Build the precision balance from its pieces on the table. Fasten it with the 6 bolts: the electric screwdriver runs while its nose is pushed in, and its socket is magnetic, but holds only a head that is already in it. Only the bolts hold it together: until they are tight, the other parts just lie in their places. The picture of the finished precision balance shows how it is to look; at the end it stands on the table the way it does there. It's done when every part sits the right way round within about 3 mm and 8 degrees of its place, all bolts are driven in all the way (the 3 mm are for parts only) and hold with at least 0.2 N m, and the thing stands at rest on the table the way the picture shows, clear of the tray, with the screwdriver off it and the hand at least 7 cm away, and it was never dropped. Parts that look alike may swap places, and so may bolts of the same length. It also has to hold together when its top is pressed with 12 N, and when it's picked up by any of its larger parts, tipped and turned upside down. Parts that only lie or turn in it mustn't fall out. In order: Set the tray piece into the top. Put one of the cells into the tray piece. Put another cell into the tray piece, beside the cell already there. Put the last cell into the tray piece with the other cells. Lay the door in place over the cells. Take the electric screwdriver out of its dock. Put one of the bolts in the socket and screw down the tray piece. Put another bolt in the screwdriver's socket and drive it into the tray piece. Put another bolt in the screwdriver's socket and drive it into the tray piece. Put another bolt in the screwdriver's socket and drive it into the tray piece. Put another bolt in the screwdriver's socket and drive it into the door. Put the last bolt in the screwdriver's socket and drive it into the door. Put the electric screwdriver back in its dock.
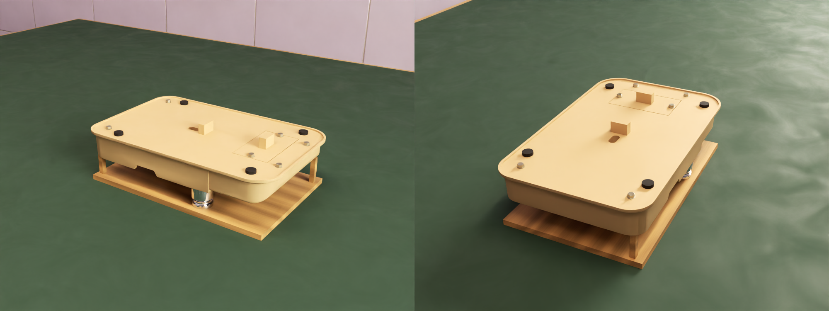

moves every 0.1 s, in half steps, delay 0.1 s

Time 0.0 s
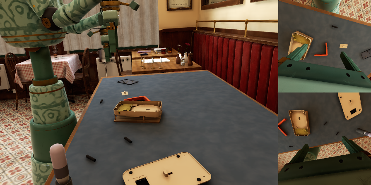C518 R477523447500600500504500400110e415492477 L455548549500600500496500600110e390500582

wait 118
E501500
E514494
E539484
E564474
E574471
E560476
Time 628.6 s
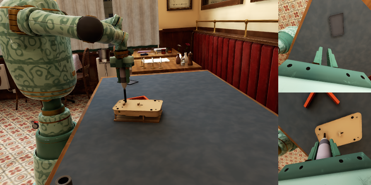C518 R476573516501600502595500470033e457504446 L460552642500600501592500538016e395506673

hold
R498510500
hold
R500508500
hold
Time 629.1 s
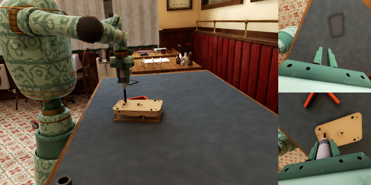C518 R476573516501600502595500470033e457504446 L460552642500600501592500538016e395506673

hold
R498508500
hold
hold
R500510500
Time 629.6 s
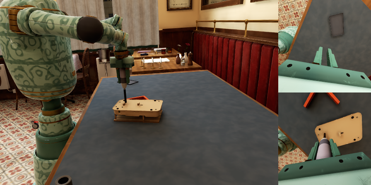C518 R476573516501600502595500470033e457504446 L460552642500600501592500538016e395506673

hold
R500508500
hold
hold
R498508500
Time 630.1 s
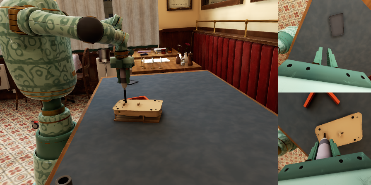C518 R476573516500600502595500470033e457504446 L460552642500600501592500538016e395506673

hold
hold
R500508500
hold
Re502490502
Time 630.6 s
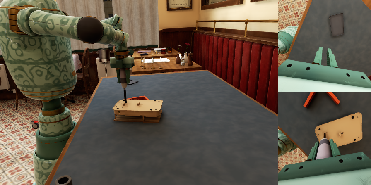C518 R476573516501600502595500470033e457504446 L460552642500600501592500538016e395506673

hold
hold
hold
hold
hold
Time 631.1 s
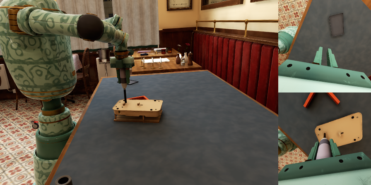C518 R476573516501600502595500470033e457502446 L460552642500600501592500538016e395506672

hold
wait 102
R498506500502500500500
R498504498504500500500
R498504494508500500500
R499502488514500501500
